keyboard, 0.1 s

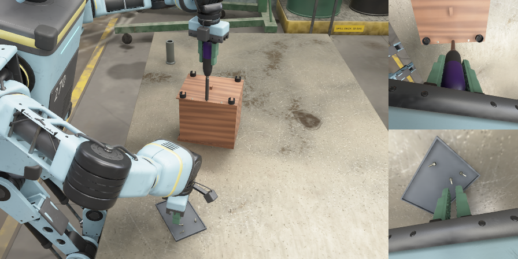R -46 843 712, -10 99 2, -19 0 -98, 11. L 43 544 1080, 0 100 0, 87 0 -49, 30. Base. Camera 881, 0 60 80, 100 0 0

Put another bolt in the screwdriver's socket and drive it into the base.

L> x30
